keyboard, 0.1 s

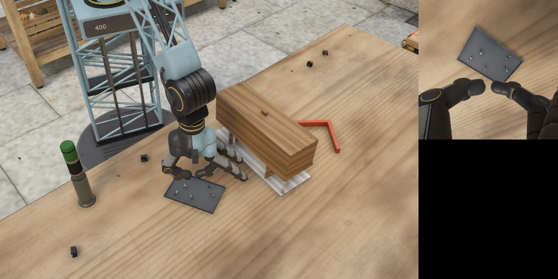R -42 785 654, -1 100 0, 99 1 14, 8, tips 0 -17 158, 30 125 157, 0 15 160, -30 124 157. Base. Camera 1638, 0 71 71, 100 0 0

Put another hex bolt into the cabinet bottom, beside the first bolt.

> a2 f14 s2 q1
